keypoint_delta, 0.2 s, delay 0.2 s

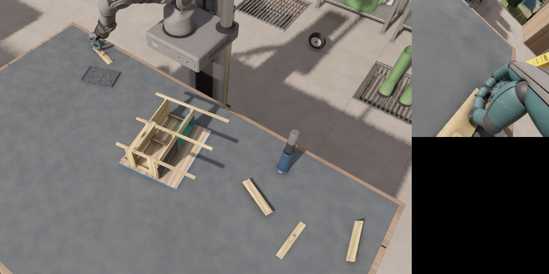R -510 1139 1353, -6 100 -7, -74 0 68, 0, tips 15 33 88, 16 46 89, 5 36 57. Base. Camera 1138, 1 81 59, 100 -1 0

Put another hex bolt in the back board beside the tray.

R501499502504501496497501503t499494502i499506503m500500503 B500500500
